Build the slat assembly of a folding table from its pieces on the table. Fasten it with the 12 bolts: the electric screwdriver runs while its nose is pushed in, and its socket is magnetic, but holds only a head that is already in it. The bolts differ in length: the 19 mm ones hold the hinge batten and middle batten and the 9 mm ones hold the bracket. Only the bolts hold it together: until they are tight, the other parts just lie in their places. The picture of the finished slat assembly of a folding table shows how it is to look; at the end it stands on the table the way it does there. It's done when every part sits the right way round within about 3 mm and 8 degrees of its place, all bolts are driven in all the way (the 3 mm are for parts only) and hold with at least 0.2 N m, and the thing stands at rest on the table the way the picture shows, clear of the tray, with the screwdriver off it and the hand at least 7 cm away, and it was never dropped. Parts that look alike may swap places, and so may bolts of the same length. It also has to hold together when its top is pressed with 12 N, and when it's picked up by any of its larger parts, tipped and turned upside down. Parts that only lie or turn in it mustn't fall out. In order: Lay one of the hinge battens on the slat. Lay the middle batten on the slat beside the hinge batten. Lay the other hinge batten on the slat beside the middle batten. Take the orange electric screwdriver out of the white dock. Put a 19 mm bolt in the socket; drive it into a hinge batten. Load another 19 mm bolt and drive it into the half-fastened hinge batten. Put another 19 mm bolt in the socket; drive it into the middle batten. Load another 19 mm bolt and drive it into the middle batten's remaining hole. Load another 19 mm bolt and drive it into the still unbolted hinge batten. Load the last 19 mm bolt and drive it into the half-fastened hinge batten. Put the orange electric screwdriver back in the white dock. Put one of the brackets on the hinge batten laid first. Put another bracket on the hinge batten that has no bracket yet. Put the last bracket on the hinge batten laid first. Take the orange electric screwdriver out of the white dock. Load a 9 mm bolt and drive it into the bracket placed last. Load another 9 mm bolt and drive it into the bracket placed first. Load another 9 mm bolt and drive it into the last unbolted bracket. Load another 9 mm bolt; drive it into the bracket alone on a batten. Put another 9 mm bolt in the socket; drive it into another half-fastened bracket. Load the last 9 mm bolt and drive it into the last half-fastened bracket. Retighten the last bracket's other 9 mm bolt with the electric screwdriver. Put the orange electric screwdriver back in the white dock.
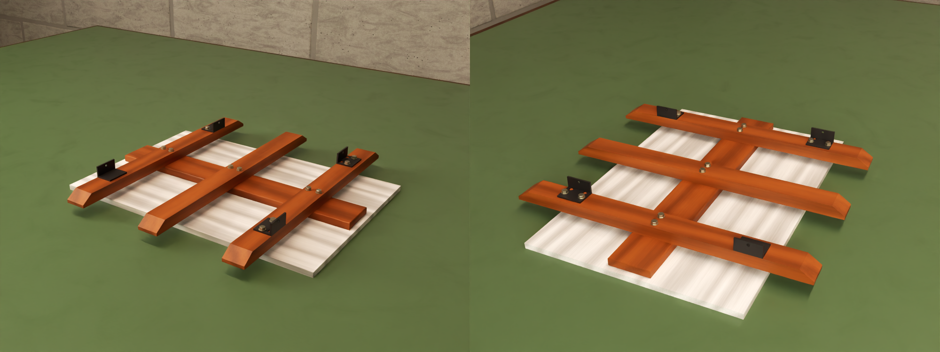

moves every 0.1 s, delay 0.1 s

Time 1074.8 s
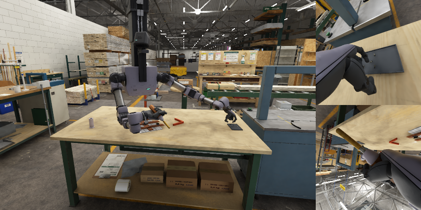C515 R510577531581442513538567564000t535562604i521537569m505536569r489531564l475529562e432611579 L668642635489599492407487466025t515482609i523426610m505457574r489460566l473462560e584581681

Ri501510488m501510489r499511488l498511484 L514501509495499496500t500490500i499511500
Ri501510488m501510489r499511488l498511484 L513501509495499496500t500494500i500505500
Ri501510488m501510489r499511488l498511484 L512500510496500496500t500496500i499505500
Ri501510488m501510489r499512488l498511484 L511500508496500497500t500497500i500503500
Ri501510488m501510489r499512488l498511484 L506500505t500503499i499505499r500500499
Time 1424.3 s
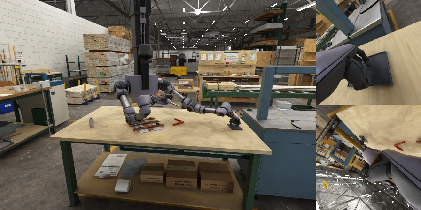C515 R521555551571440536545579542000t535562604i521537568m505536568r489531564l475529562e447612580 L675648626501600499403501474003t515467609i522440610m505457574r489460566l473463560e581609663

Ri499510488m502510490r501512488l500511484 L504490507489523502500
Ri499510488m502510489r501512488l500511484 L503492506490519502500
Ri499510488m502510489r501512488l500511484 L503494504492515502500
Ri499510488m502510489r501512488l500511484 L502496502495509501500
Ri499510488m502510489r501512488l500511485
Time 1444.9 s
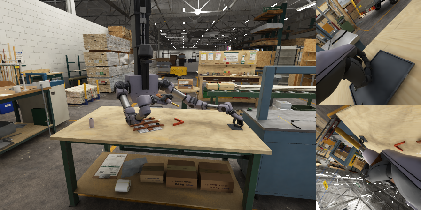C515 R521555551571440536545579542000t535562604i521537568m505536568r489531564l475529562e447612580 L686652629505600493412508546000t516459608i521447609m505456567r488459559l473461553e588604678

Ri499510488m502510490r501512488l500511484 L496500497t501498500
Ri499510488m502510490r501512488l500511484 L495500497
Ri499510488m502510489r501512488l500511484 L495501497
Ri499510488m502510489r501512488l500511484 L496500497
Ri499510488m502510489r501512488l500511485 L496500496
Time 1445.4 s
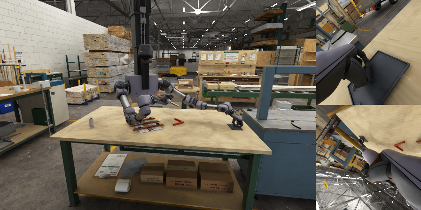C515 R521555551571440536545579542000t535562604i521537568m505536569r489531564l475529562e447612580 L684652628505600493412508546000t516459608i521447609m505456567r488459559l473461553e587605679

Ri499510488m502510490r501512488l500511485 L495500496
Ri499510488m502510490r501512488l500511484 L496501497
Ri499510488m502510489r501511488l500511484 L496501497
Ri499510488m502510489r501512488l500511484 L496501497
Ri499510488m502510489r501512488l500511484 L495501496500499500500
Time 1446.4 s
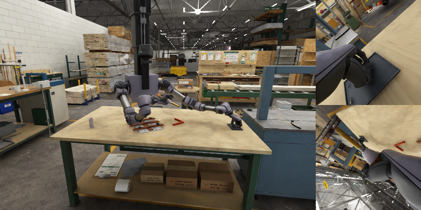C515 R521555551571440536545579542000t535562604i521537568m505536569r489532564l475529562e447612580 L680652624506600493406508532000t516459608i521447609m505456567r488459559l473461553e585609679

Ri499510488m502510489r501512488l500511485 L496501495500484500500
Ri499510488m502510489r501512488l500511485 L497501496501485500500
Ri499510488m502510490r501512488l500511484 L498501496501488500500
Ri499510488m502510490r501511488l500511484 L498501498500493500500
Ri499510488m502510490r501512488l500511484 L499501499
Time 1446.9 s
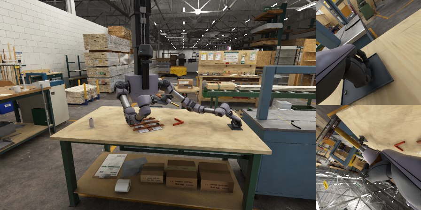C515 R521555551571440536545579542000t535562604i521537568m505536568r489532564l475529562e447612580 L679652622507600495401508507000t516459608i521447609m505456567r488459559l473461553e582612671

Ri499510488m502510489r501512488l500511484
Ri499510488m502510489r501512488l500511484
Ri499510488m502510489r501512488l500511484
Ri499510488m502510489r501512488l500511485
Ri499510488m502510490r501512488l500511485
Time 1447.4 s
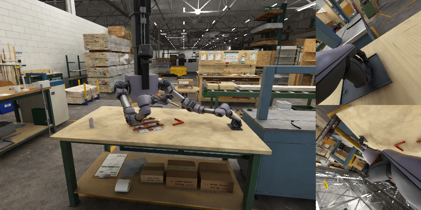C515 R521555551571440536545579542000t535562604i521537568m505536568r489531564l475529562e447612580 L679652622507600495400508505000t516459608i521448609m505456567r488459559l473461553e582612671

Ri499510488m502510490r501512488l500511484 Lt500498499
Ri499509488m502510490r501511488l500511484
Ri499509488m502510489r501511488l500511484 L500501500
Ri499510488m502510489r501512488l500511484
Ri499510488m502510489r501512488l500511484
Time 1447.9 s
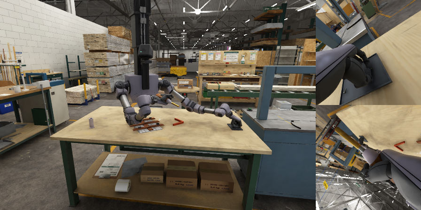C515 R521555551571440536545579542000t535562604i521537568m505536568r489531564l475529562e447612580 L679652622507600495400508505000t516459608i521448609m505456567r488459559l473461553e582612671

Ri499510488m502510490r501512488l500511484
Ri499510488m502510490r501512488l500511484
Ri499510488m502510490r501512488l500511485
Ri499510488m502510489r501512488l500511485
Ri499510488m502510489r501512488l500511484
Ri499510488m502510489r501511488l500511484
Ri499510488m502510489r501512488l500511484
Ri499510488m502510490r501512488l500511484
Ri499510488m502510490r501512488l500511484
Ri499510488m502510490r501512488l500511484 Lt500499500i500501500
Ri499510488m502510489r501512488l500511484 Lt499500500i500501500
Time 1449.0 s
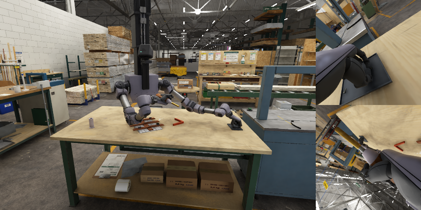C515 R521555551571440536545579542000t535562604i521537568m505536569r489531564l475529562e447612580 L679652622507600495400508505000t516459608i521448609m505456567r488459559l473461553e582612671

Ri499510488m502510489r501512488l500511484 Lt500501500i500499500
Ri499510488m502510489r501512488l500511485
Ri499510488m502510490r501512488l500511485 Lt500502500i500498500
Ri499510488m502510490r501512488l500511484 Lt500503500i500498500
Ri499510488m502510490r501511488l500511484 Lt500505501i500497500
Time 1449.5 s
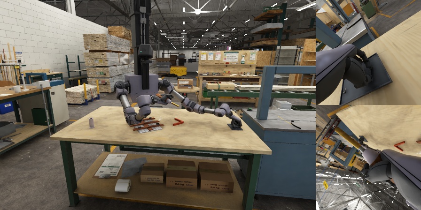C515 R521555551571440536545579542000t535562604i521537568m505536568r489532564l475529562e447612580 L679652622507600495400508505000t516459607i521447609m505456567r488459559l473461553e582612671

Ri499510488m502510489r501511488l500511484 Lt500505501
Ri499510488m502510489r501512488l500511484 Lt500505501i500498500
Ri499510488m502510489r501512488l500511484
Ri499510488m502510489r501512488l500511484 L500496501499500501500t500503501
Ri499510488m502510490r501512488l500511484 L501488503497501504500
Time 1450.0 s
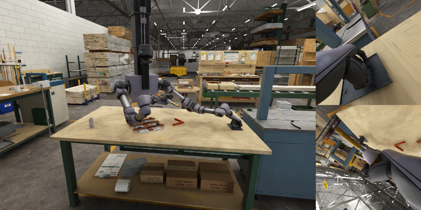C515 R521555551571440536545579542000t535562604i521537568m505536568r489531564l475529562e447612580 L679652622507600495400508505000t516464607i522443609m505456567r488459559l473461553e582612671

Ri499510488m502510490r501512488l500511485 L503482505493502506500t500500501m500500502r500500502l500500501
Ri499510488m502510490r501512488l500511485 L506480506490502509500m500500504r500501504l500501504
Ri499510488m502510489r501512488l500511484 L505486505492502509500i500499501m500500506r500501505
Ri499510488m502510489r501511488l500511484 L503492502495501505500r500501505l500501504
Ri499510488m502510489r501512488l500511484 Lm500500503l500501503
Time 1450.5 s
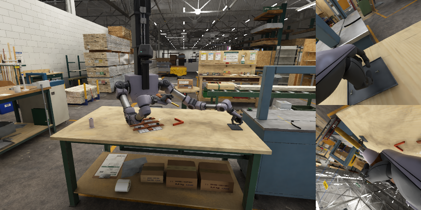C515 R521555552571440536545579542000t535562604i521537568m505536569r489532564l475529562e447612580 L680645624496599484400497507001t516465609i522443609m505457571r489460562l473462556e586606676

Ri499510488m502510490r501512488l500511484 Lt499500500m500500502r500500502
Ri499510488m502510490r501512488l500511484
Ri499510488m502510490r501512488l500511484
Ri499510488m502510489r501512488l500511484
Ri499510488m502510489r501512488l500511484
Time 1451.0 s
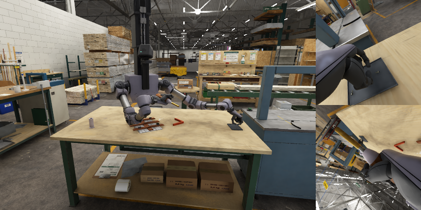C515 R521555551571440536545579542000t535562604i521537568m505536569r489531564l475529562e447612580 L680644624495598483400496507001t515465609i522442610m505457574r489460566l473463559e587606676

Ri499510488m502510489r501512488l500511485
Ri499510488m502510490r501512488l500511485
Ri499510488m502510490r501512488l500511484
Ri499510488m502510489r501511488l500511484
Ri499510488m502510489r501512488l500511484
Ri499510488m502510489r501512488l500511484
Ri499510488m502510490r501512488l500511484
Ri499510488m502510490r501512488l500511484
Ri499510488m502510490r501512488l500511484
Ri499510488m502510489r501512488l500511484
Ri499510488m502510489r501512488l500511485
Ri499510488m502510489r501512488l500511485
Ri499510488m502510490r501512488l500511484
Ri499510488m502510490r501511488l500511484
Ri499510488m502510490r501512488l500511484
Ri499510488m502510489r501512488l500511484
Ri499510488m502510489r501512488l500511484
Ri499510488m502510489r501512488l500511484
Ri499510488m502510490r501512488l500511485
Ri499510488m502510490r501512488l500511485
Ri499510488m502510490r501512488l500511484
Ri499510488m502510489r501511488l500511484
Ri499510488m502510489r501511488l500511484
Ri499510488m502510489r501512488l500511484
Ri499510488m502510489r501512488l500511484
Ri499510488m502510490r501512488l500511484
Ri499510488m502510490r501512488l500511484
Ri499510488m502510490r501512488l500511485
Ri499510488m502510489r501512488l500511485
Ri499510488m502510489r501512488l500511484
Ri499510488m502510489r501511488l500511484
Ri499510488m502510489r501512488l500511484
Ri499510488m502510490r501512488l500511484
Ri499510488m502510490r501512488l500511484
Ri499510488m502510490r501512488l500511484
Ri499510488m502510489r501512488l500511484
Ri499510488m502510489r501512488l500511484
Ri499510488m502510489r501512488l500511484
Ri499510488m502510490r501512488l500511485
Ri499510488m502510490r501512488l500511485
Ri499510488m502510490r501512488l500511484
Ri499510488m502510489r501511488l500511484
Ri499510488m502510489r501512488l500511484
Ri499510488m502510489r501512488l500511484
Ri499510488m502510490r501512488l500511484
Ri499510488m502510490r501512488l500511484
Ri499510488m502510490r501512488l500511484
Ri499510488m502510489r501512488l500511484
Ri499510488m502510489r501512488l500511485
Ri499510488m502510489r501512488l500511485
Ri499510488m502510490r501512488l500511484
Ri499510488m502510490r501511488l500511484
Ri499510488m502510490r501512488l500511484
Ri499510488m502510489r501512488l500511484
Ri499510488m502510489r501512488l500511484
Ri499510488m502510489r501512488l500511484
Ri499510488m502510490r501512488l500511485
Ri499510488m502510490r501512488l500511485
Ri499510488m502510490r501512488l500511484
Ri499510488m502510489r501511488l500511484
Ri499510488m502510489r501511488l500511484
Ri499510488m502510489r501512488l500511484
Ri499510488m502510490r501512488l500511484
Ri499510488m502510490r501512488l500511484
Ri499510488m502510490r501512488l500511484
Ri499510488m502510489r501512488l500511484
Ri499510488m502510489r501512488l500511484
Ri499510488m502510489r501512488l500511485
Ri499510488m502510490r501512488l500511485
Ri499510488m502510490r501512488l500511484 L498502497500498500500
Ri499510488m502510489r501511488l500511484 L495506492500495500500
Ri499510488m502510489r501512488l500511484 L494511490500494500500
Ri499510488m502510489r501512488l500511484 L496513492500495500500
Ri499510488m502510490r501512488l500511484 L498511495500497500500
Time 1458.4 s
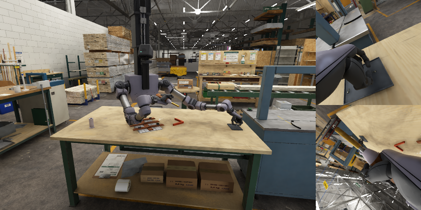C515 R521555551571440536545579542000t535562604i521537568m505536568r489531564l475529562e447612580 L678647622496598482400496502001t515465609i522442610m505457574r489460566l473463559e585607674

Ri499510488m502510490r501512488l500511484 L499508499
Ri499510488m502510490r501512488l500511485 L500506500
Ri499510488m502510489r501512488l500511485 L501506501
Ri499510488m502510489r501512488l500511484
Ri499510488m502510489r501511488l500511484
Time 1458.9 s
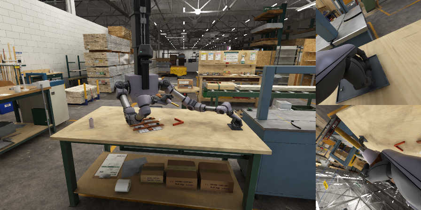C515 R521555551571440536545579542000t535562604i521537568m505536569r489532564l475529562e447612580 L678651621496598482400496499001t515465609i522442610m505457574r489460566l473463559e584609671

Ri499510488m502510490r501512488l500511484 L500500500
Ri499510488m502510490r501512488l500511484
Ri499510488m502510490r501512488l500511484
Ri499510488m502510489r501512488l500511484
Ri499510488m502510489r501512488l500511484
Ri499510488m502510489r501512488l500511484 L500501500
Ri499510488m502510490r501512488l500511485 L500502500
Ri499510488m502510490r501512488l500511485 L500503499
Ri499510488m502510490r501512488l500511484 L500502499
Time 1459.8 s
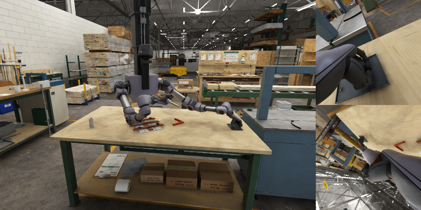C515 R521555551571440536545579542000t535562604i521537568m505536568r489532564l475529562e447612580 L678652621496598482400496499001t515465609i522442610m505457574r489460566l473463559e584609671

Ri499510488m502510489r501511488l500511484 L500502499
Ri499510488m502510489r501512488l500511484
Ri499510488m502510489r501512488l500511484
Ri499510488m502510490r501512488l500511484 Lt501500500i500499500
Ri499510488m502510490r501512488l500511484
Ri499510488m502510490r501512488l500511484
Ri499510488m502510489r501512488l500511484 Lt500499501i500501501
Ri499510488m502510489r501512488l500511484 Lt500499500i500501500
Ri499510488m502510489r501512488l500511485 Lt500497499i500503499m500500497r500500498l500499498
Ri499510488m502510490r501512488l500511485 L499502500t500497499r500500497l500500497
Ri499510488m502510490r501512488l500511484 Lm500500497
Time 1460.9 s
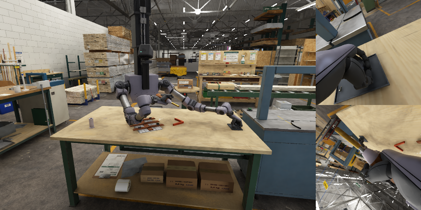C515 R521555551571440536545579542000t535562604i521537568m505536568r489532564l475529562e447612580 L678652621496598482400496499000t516463607i522444609m505457573r489460565l473462558e584609671

Ri499510488m502510490r501511488l500511484 Li500501500m500500497r500500497l500500498
Ri499510488m502510489r501512488l500511484 Lt500499500i500501500m500500497r500500497l500499498
Ri499510488m502510489r501512488l500511484 Lm500500497
Ri499510488m502510489r501512488l500511484 Lt500499500i500501500m500500497r500499498l500499498
Ri499510488m502510490r501512488l500511484 Lt500499500m500499498
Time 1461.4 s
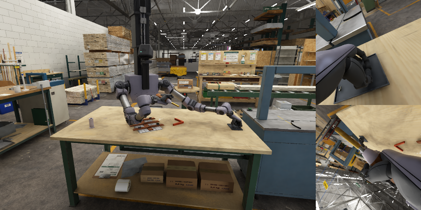C515 R521555551571440536545579542000t535562604i521537568m505536568r489531564l475529562e447612580 L678652621496598482400496499000t516461607i522446608m505457568r489460560l473462555e584609671

Ri499510488m502510490r501512488l500511485 Li500501500r500499499
Ri499510488m502510490r501512488l500511485 Lt500499500
Ri499510488m502510489r501512488l500511484
Ri499510488m502510489r501511488l500511484 Li500501500
Ri499510488m502510489r501512488l500511484 Lt500498500i500502500
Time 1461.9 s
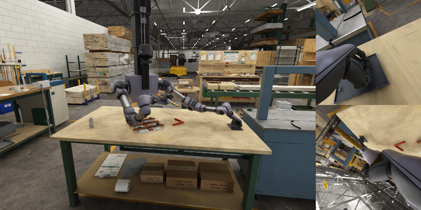C515 R521555551571440536545579542000t535562604i521537568m505536568r489531564l475529562e447612580 L678652621496598482400496499000t516460607i521447608m505456566r488459559l473461554e584609671

Ri499510488m502510490r501512488l500511484 Lm500500501r500500501l500500501
Ri499510488m502510490r501512488l500511484 Lt500497499i500502499
Ri499510488m502510490r501512488l500511484 Lt500496499i500503499
Ri499510488m502510489r501512488l500511484 Li499504498
Ri499510488m502510489r501512488l500511484 Lt501495498i500505498m500500499r500500499l500500499
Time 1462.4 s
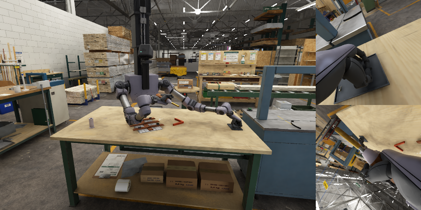C515 R521555551571440536545579542000t535562604i521537568m505536569r489531564l475529562e447612580 L678652621496598482400496499000t516460607i521447608m505456567r488459560l473461555e584609671

Ri499510488m502510489r501512488l500511485 Lt501494498i500506497
Ri499510488m502510490r501512488l500511485 Lt501493497m500500498r500500498l500499498
Ri499510488m502510490r501512488l500511484 L500500500t501496498i500504497
Ri499510488m502510489r501511488l500511484 L500497500t501498499i500503498m500501500r500499500l500500501
Ri499510488m502510489r501512488l500511484 L500493500m500501502r500500502
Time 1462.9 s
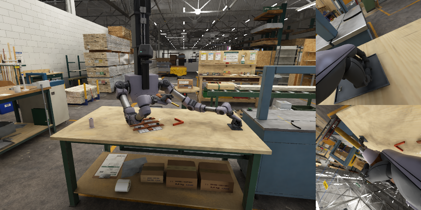C515 R521555551571440536545579542000t535562604i521537568m505536569r489532564l475529562e447612580 L678652621496598482400496499000t515459607i521448609m505456565r488459558l472460553e584609671

Ri499510488m502510489r501512488l500511484 L501489499l500501502
Ri499510488m502510490r501512488l500511484 L501491499m500500502
Ri499510488m502510490r501512488l500511484 L501494499
Ri499510488m502510490r501512488l500511484
Ri499510488m502510489r501512488l500511484 Lr500501501
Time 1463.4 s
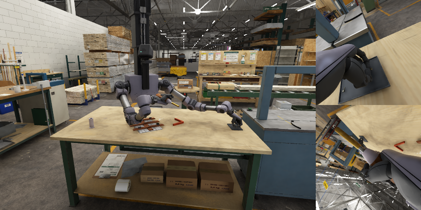C515 R521555551571440536545579542000t535562604i521537568m505536569r489531564l475529562e447612580 L678648621496598482400496499000t515459607i521448609m505456568r488458560l473461555e585608672

Ri499510488m502510489r501512488l500511485
Ri499510488m502510489r501512488l500511485
Ri499510488m502510490r501512488l500511484
Ri499510488m502510490r501511488l500511484
Ri499510488m502510490r501512488l500511484
Ri499510488m502510489r501512488l500511484
Ri499510488m502510489r501512488l500511484
Ri499510488m502510489r501512488l500511484
Ri499510488m502510490r501512488l500511485
Ri499510488m502510490r501512488l500511485
Ri499510488m502510490r501512488l500511484
Ri499510488m502510489r501511488l500511484
Ri499510488m502510489r501512488l500511484
Ri499510488m502510489r501512488l500511484
Ri499510488m502510490r501512488l500511484
Ri499510488m502510490r501512488l500511484 Lt502498500
Ri499510488m502510490r501512488l500511484
Ri499510488m502510489r501512488l500511484
Ri499510488m502510489r501512488l500511484 Lt501498499
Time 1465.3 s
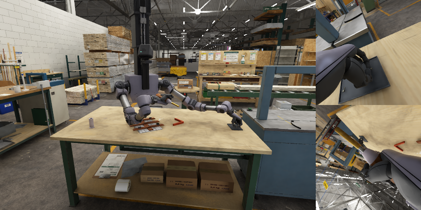C515 R521555551571440536545579542000t535562604i521537568m505536569r489532564l475529562e447612580 L678648621496598482400496499000t516459608i521447609m505456568r489459561l473461555e585608672

Ri499510488m502510489r501512488l500511485
Ri499510488m502510490r501512488l500511485
Ri499510488m502510490r501512488l500511484 Lt501497499i500504498
Ri499510488m502510490r501511488l500511484
Ri499510488m502510489r501512488l500511484
Ri499510488m502510489r501512488l500511484
Ri499510488m502510489r501512488l500511484 Li500504497
Ri499510488m502510490r501512488l500511484
Ri499510488m502510490r501512488l500511485
Ri499510488m502510490r501512488l500511485
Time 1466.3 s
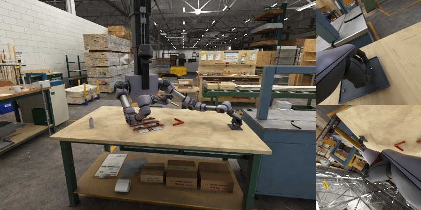C515 R521555551571440536545579542000t535562604i521537568m505536568r489531564l475529562e447612580 L678648621496598482400496499000t516459608i521448609m505456568r489459561l473461555e585608672

Ri499510488m502510489r501512488l500511484
Ri499510488m502510489r501511488l500511484
Ri499510488m502510489r501512488l500511484
Ri499510488m502510490r501512488l500511484
Ri499510488m502510490r501512488l500511484
Ri499510488m502510490r501512488l500511484
Ri499510488m502510489r501512488l500511484
Ri499510488m502510489r501512488l500511484
Ri499510488m502510489r501512488l500511484 L500499500
Ri499510488m502510490r501512488l500511485 L499488499
Ri499510488m502510490r501512488l500511485 L497476497500501500500
Ri499510488m502510490r501512488l500511484 L485474487501506499500
Ri499510488m502510489r501511488l500511484 L470481477502512498500
Ri499510488m502510489r501512488l500511484 L458490471503517498500
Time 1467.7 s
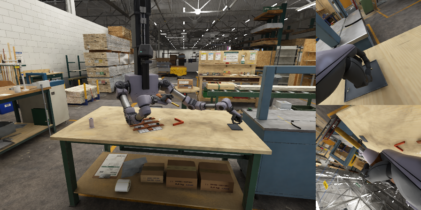C515 R521555551571440536545579542000t535562604i521537568m505536569r489532564l475529562e447612580 L674640618497599483400497505000t516459608i521448609m505456568r489459561l473461555e585607673

Ri499510488m502510489r501512488l500511484 L454494470503518499500
Ri499510489m502510490r501512488l500511484 L455494470502518499500
Ri499510489m502510490r501512488l500511484 L456492470502519498500
Ri499510488m502510490r501512488l500511484 L455492470503519498500
Ri499510488m502510489r501512488l500511484 L453493470503519499500
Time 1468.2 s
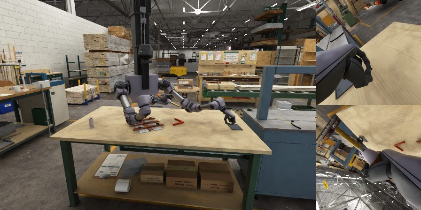C515 R521555551571440536545579542000t535563604i521537569m505536569r489532564l475529562e447612580 L652636603497599489406501535000t516459608i521448609m505456568r489459561l473461555e580615675

Ri499510488m503510489r501512488l500511484 L453494470502518499500
Ri499510488m503510489r501512488l500511484 L455494471502518499500
Ri499510488m503510489r501512488l500511485 L456493470503518498500
Ri499510488m503510490r501512488l500511485 L456492469503519498500
Ri499510488m503510490r501512488l500511484 L456494468503518498500
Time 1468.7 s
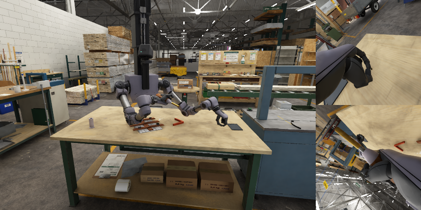C515 R521555552571440536545579542000t535563604i521537568m505536568r489532564l475529562e447612580 L629633588498600496422501563000t516459608i521448609m505456568r489459561l473461555e571622666

Ri499510488m503510490r501511488l500511484 L456496469503518499500
Ri499509488m503510489r501511488l500511484 L459496472502516499500
Ri499509488m503510489r501512488l500511484 L466496479502513499500
Ri499510488m503510489r501512488l500511484 L480498488501508499500
Ri499510488m503510490r501512488l500511484 L493499495
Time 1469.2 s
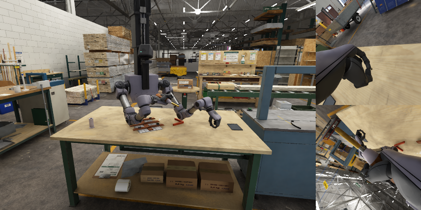C515 R521555551571440536545579542000t535562604i521537568m505536568r489531564l475529562e447612580 L609630574500600500442500582000t516459608i521448609m505456568r489459561l473461555e558626651

Ri499510488m503510490r501512488l500511485
Ri499510488m503510490r501512488l500511485
Ri499510488m503510489r501512488l500511484 L500500500
Ri499510488m503510489r501511488l500511484
R500497500i499510488m503510489r501512488l500511484 L500498500
R500493500i499510488m503510490r501512488l500511484 L500494500e500494499
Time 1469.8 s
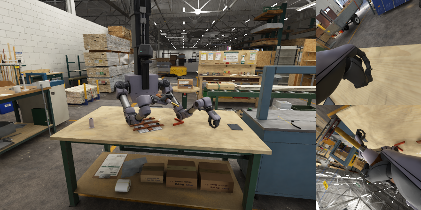C515 R521555551571440536545579542000t535562604i521537568m505536568r489531564l475529562e447612580 L608630574500600500443500582000t516459608i521448609m505456568r489459561l473461555e557626650

R500488500i499510488m503510490r501512488l500511484 L500489499e500489500
R501483500i499510488m503510490r501512488l500511484e500484501 L500484499e500483500
R501479500i499510488m503510489r501512488l500511484e500479501 L500480500e500479500
R501475500i499510488m503510489r501512488l500511484e500475500 L500475500e500475500
R500471500i499510488m503510489r501512488l500511485e499471500 L501472500e500471500
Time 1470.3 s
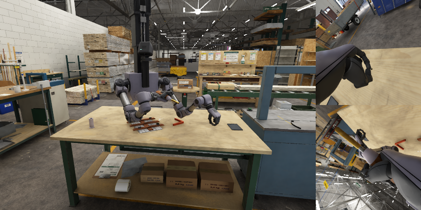C515 R521548552571440536545579542000t535562604i521537568m505536569r489532564l475529562e448606580 L608624574500600500443500582000t516459608i521448609m505456568r489459561l473461555e557620650

R500467499i499510488m503510490r501512488l500511485e499467500 L500468499e500467500
R500464499i499510488m503510490r501512488l500511484e499463501 L500465500e499462501
R500462500i499510488m503510490r501512488l500511484e499459503 L500463499e498458502
R500461500i499510488m503510489r501512488l500511484e498457505 L500462500e497454504
R500460500i499510488m503510489r501512488l500511484e497453507 L500460500e496449506
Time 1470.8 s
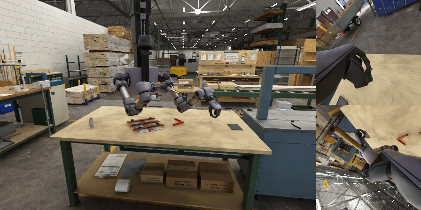C515 R521531551571440536545579542000t535563604i521537568m505536569r489532564l475529562e448591578 L608607574500600500443500582000t516459608i521448609m505456568r489459561l473461555e558606648

R501459500i499510488m503510489r501512488l500511484e496449509 L500459499e494445508
R501461500i499510488m503510490r501512488l500511484e495449512 L500461499e492442510
R500461500i499510488m503510490r501512488l500511485e494446514 L500462500e490439513
R500465500i499510488m503510490r501512488l500511485e492448516 L500465500e489439516
R500468500i499510488m503510489r501512488l500511484e491448518 L500468499e487438517
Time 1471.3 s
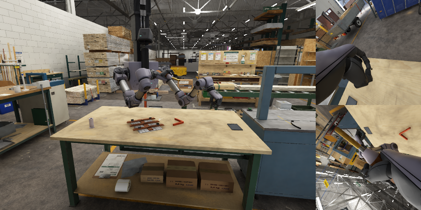C515 R521511551571440537544579542000t535562604i521537568m505536569r489532564l475529562e450574575 L608587574500600500444500583000t516459608i521448609m505456568r489459561l473461555e560590646

R500469501i499510488m503510489r501511488l500511484e491449519 L500470499t501498499e486439519
R500474500i499510488m503510489r501512488l500511484e490452521 L499475500e485441521
R500478500i499510488m503510490r501512488l500511484e490456521 L499479500e485445522
R500483500i499510488m503510490r501512488l500511484e490460521 L499483500e484449522
R500488501i499510488m503510490r501512488l500511484e490466521 L500488499e485454521
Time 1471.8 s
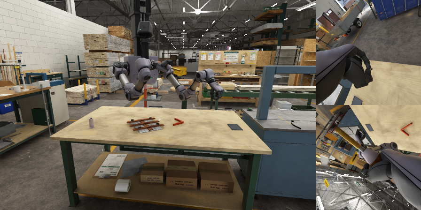C515 R521497551571440537544579542000t535562604i521537568m505536568r489531564l475529562e450560575 L608573574500600500444500583000t516459608i521448609m505456568r489459561l473461555e560577645

R500493501i499510488m503510489r501512488l500511484e491473520 L500494500e486462520
Ri499510488m503510489r501512488l500511484e492478518 Le487469518
Ri499510488m503510489r501512488l500511484e493483514 L499500500e489476514
Ri499510488m503510490r501512488l500511485e494487511 Le491482511
Ri499510488m503510490r501512488l500511485
